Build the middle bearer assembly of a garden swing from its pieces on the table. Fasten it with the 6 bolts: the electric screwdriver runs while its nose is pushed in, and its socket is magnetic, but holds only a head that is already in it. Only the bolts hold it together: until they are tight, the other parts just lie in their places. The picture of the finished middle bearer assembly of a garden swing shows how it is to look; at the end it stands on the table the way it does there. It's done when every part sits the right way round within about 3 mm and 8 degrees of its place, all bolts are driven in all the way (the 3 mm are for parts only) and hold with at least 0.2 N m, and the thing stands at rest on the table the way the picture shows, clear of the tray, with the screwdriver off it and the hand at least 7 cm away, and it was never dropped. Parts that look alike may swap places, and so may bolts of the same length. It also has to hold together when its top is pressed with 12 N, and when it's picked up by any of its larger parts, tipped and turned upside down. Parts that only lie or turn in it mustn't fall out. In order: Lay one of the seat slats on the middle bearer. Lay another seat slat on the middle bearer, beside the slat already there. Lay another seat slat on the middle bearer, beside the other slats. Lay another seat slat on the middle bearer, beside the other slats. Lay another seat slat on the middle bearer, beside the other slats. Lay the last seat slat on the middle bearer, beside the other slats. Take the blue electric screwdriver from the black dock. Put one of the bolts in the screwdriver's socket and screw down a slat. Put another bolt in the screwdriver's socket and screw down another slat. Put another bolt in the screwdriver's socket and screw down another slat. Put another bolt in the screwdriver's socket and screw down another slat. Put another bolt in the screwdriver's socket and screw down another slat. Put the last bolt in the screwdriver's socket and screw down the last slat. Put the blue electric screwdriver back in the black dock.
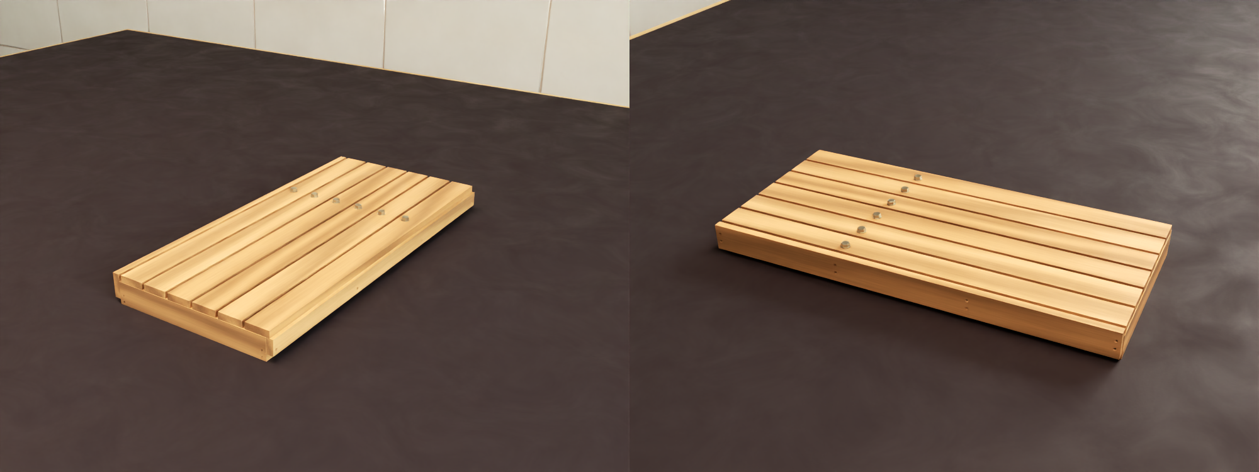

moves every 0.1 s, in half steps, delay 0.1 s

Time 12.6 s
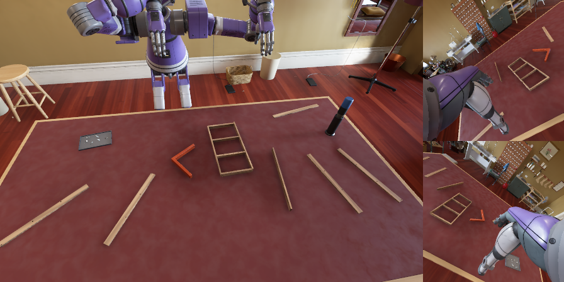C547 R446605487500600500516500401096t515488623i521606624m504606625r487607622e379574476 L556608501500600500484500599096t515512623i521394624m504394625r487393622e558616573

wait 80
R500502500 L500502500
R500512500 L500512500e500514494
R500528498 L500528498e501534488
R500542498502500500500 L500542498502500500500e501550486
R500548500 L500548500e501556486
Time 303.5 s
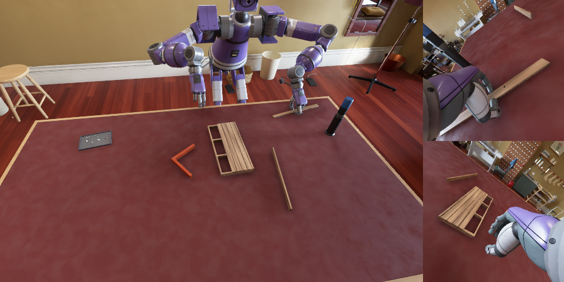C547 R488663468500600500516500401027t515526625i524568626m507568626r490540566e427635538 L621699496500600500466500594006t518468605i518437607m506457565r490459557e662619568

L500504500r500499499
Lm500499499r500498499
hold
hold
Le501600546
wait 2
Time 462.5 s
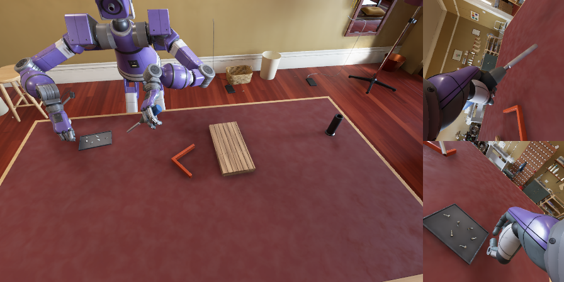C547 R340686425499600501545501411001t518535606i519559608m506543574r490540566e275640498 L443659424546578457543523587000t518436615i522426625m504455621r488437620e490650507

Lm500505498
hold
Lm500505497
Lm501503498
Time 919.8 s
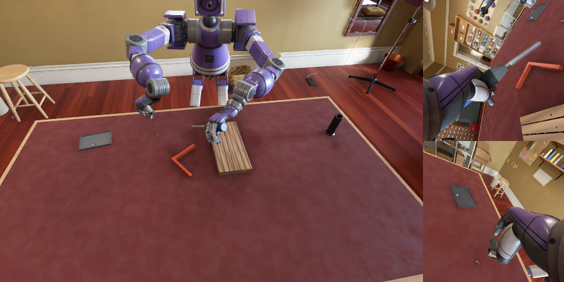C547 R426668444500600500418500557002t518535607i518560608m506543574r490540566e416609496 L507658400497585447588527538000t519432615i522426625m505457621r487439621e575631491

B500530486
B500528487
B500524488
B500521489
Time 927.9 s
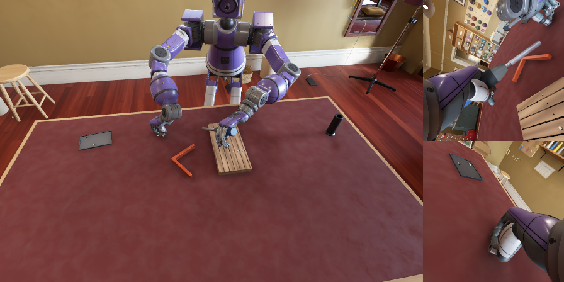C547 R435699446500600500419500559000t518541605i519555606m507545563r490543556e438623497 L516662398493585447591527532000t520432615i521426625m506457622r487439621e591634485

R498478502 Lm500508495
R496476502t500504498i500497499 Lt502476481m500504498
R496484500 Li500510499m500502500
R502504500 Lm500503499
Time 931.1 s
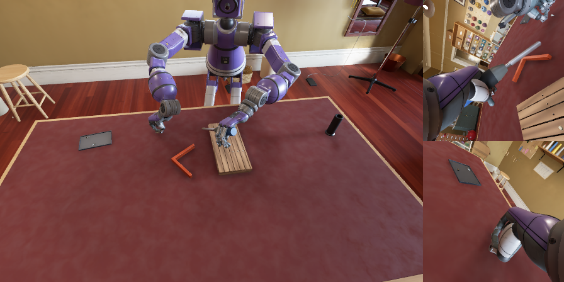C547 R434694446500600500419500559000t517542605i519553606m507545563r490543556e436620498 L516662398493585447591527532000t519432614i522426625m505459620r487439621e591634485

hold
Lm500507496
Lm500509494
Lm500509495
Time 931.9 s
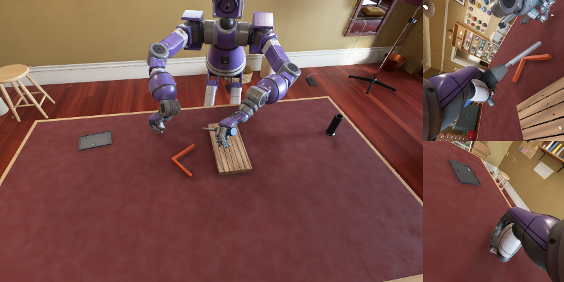C547 R434694446500600500419500559000t517542605i519553606m507545563r490543556e436620498 L516662398493585447591527532000t519432614i522426625m505457621r487439621e591634485

Lm501505498
Lm501506497
Lm501505497
Lm501503499
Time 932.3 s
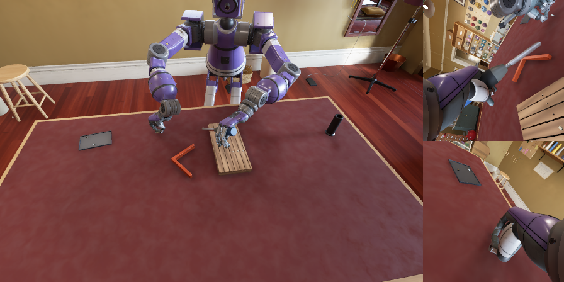C547 R434694446500600500419500559000t517542605i519553606m507545563r490543556e436620498 L516662398493585447591527532000t518432614i522426625m504458621r487439621e591634485

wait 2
Lm501505497
hold
Lm501506496
Lm501507496
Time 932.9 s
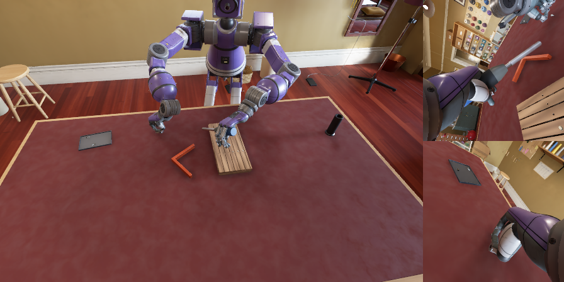C547 R434694446500600500419500559000t517542605i519553606m507545563r490543556e436620498 L516662398493585447591527532000t518432614i522426625m505457622r487439621e591634485

Lt502478484
Lm501504499
Lm501502499
Lt503477482m501502499
Lm501505497
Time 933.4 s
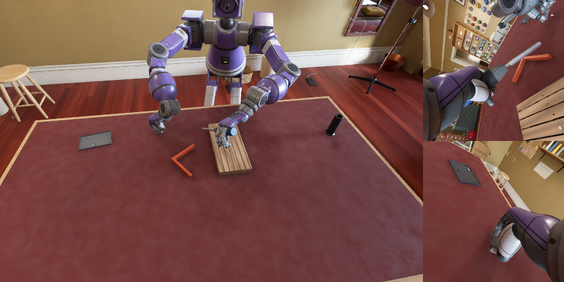C547 R434694446500600500419500559000t517542605i519553606m507545563r490543556e436620498 L516662398493585447591527532000t518433615i522426625m504457622r487439621e591634485

Lm500508495
Lm501507496
Lm501505498
hold
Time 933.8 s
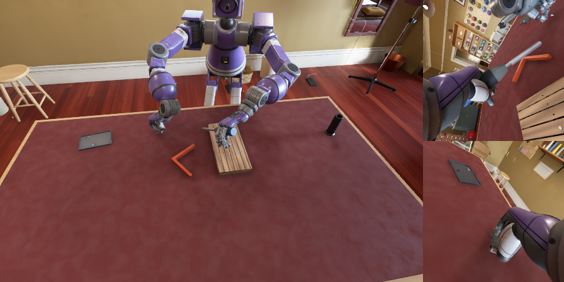C547 R434694446500600500419500559000t517542605i519553606m507545563r490543556e436620498 L516662398493585447591527532000t518432614i522426625m505458620r487439621e591634485

Lm501502500
Lm501503499
Lm501504498
Lt503478484m501507496
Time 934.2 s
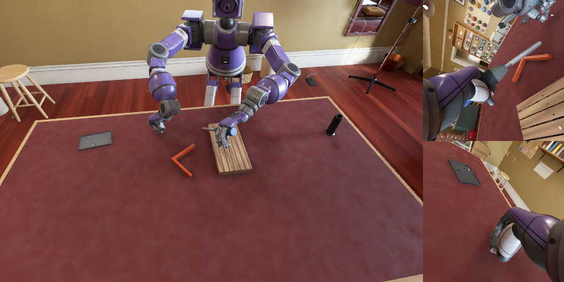C547 R434694446500600500419500559000t517542605i519553606m507545563r490543556e436620498 L516662398493585447591527532000t518432614i522426625m504456622r487439621e591634485

hold
Lm501505497
Lt503477482m501504498
hold
Lm501505498
Lt503478483
Lm501504498
hold
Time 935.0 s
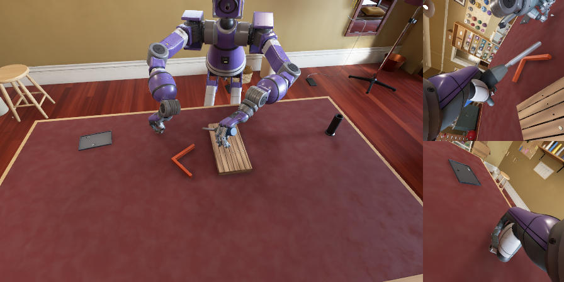C547 R434694446500600500419500559000t517542605i519553606m507545563r490543556e436620498 L516662398493585447591527532000t518432614i522426625m504457621r487439621e591634485

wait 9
Li499510499
Lt502478484m501505498
hold
Lm501507496
Lt502477483m500509494
hold
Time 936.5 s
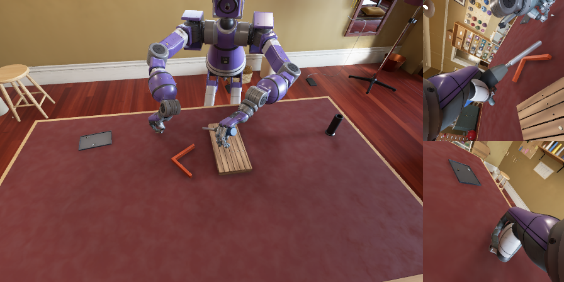C547 R434694446500600500419500559000t517542605i519553606m507545563r490543556e436620498 L516662398493585447591527532000t519433615i521426625m505457622r487439621e591634485

Lt503477482m500505497
hold
hold
Lt502478483m500506496
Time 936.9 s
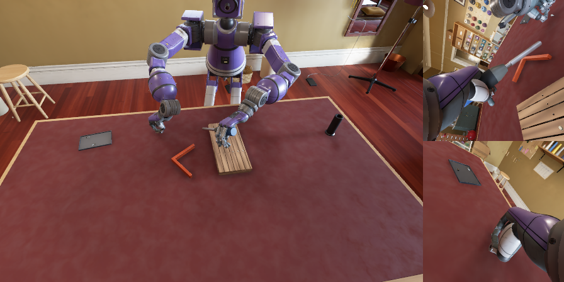C547 R434694446500600500419500559000t517542605i519553606m507545563r490543556e436620498 L516662398493585447591527532000t519433615i521426625m505458621r487439621e591634485

Lm500507496
Lm500506497
Lm500504499
Li500511498
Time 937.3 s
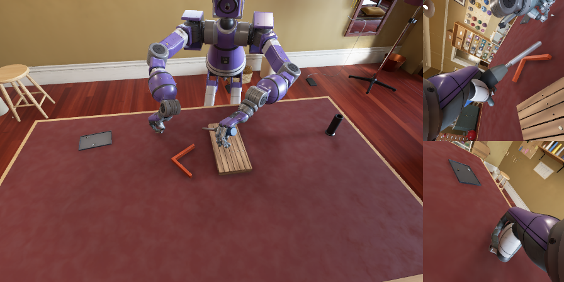C547 R434694446500600500419500559000t517542605i519553606m507545563r490543556e436620498 L516662398493585447591527532000t518432614i521426625m505459620r487439621e591634485

Lm500505498
Lm500507496
Li499510499
hold
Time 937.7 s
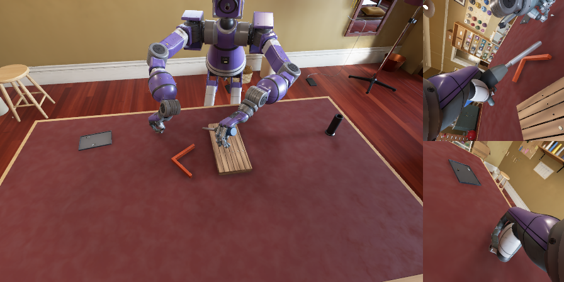C547 R434694446500600500419500559000t517542605i519553606m507545563r490543556e436620498 L516662398493585447591527532000t519432615i522426625m505458621r487439621e591634485

Lm500505498
hold
Li500511498
Lm500507496
hold
Li499510499
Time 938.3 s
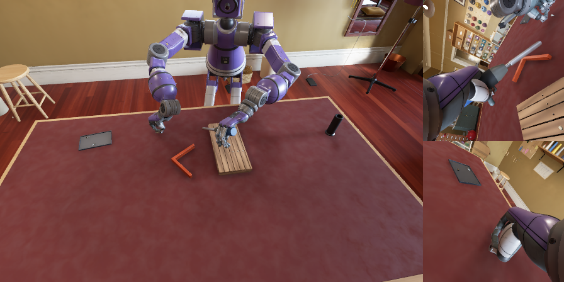C547 R434694446500600500419500559000t517542605i519553606m507545563r490543556e436620498 L516662398493585447591527532000t519432615i522427625m505458621r487439621e591634485

Lm500505497
hold
Li500511498
Lm500506497
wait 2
Li499510499m500505498
hold
Lm500506497
hold
Lm500507496
hold
Lm500506497
Li500511498m500505497
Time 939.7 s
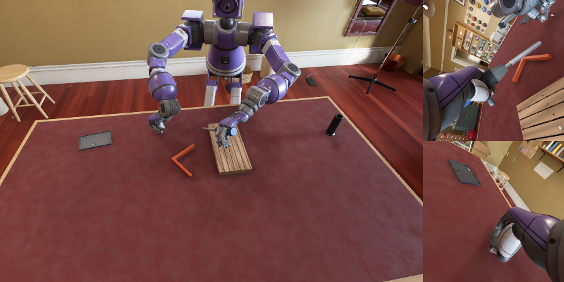C547 R434694446500600500419500559000t517542605i519553606m507545563r490543556e436620498 L516662398493585447591527532000t519432614i521426625m505458621r487439621e591634485

hold
hold
Li500510499m500506497
hold
hold
Lm500505498
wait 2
Lt502478484m500507496
hold
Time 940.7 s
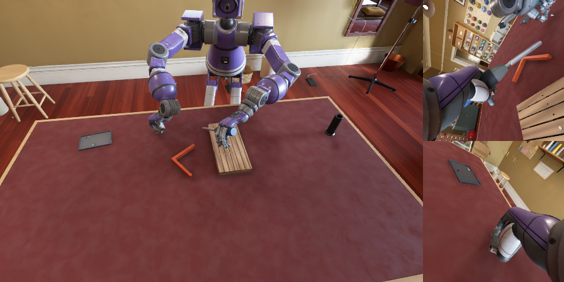C547 R434694446500600500419500559000t517542605i519553606m507545563r490543556e436620498 L516662398493585447591527532000t519432614i522426625m505457622r487439621e591634485

hold
Li499510498m500505497
Lt503477482m500504498
hold
Lm500506497
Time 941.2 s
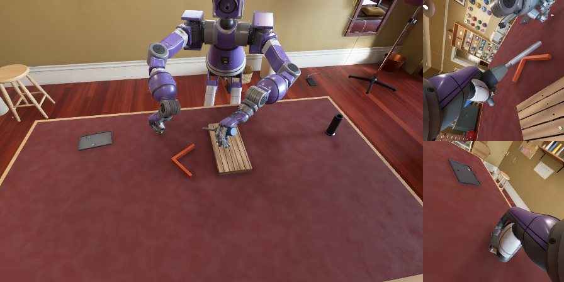C547 R434694446500600500419500559000t517542605i519553606m507545563r490543556e436620498 L516662398493585447591527532000t519433615i521427625m505458621r487439621e591634485

Lt502478483m500508495
Lm500508496
Lm500504499
Lm500502500
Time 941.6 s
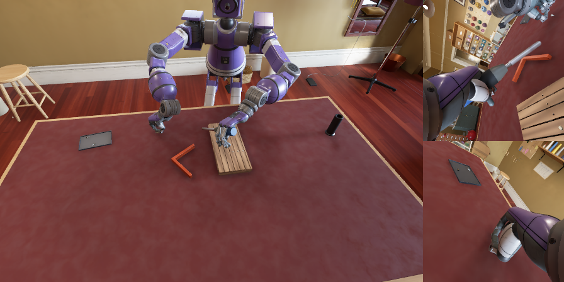C547 R434694446500600500419500559000t517542605i519553606m507545563r490543556e436620498 L516662398493585447591527532000t519432614i521426625m505459620r487439621e591634485

Lm500505497
Lm500508495
Lt502478484m501505497
hold
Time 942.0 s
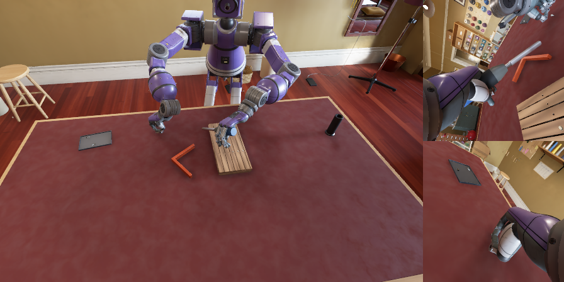C547 R434694446500600500419500559000t517542605i519553606m507545563r490543556e436620498 L516662398493585447591527532000t519432614i521426625m505458621r487439621e591634485

hold
Lt503477482m501502499
Li500509499m501502500
Lm501504498
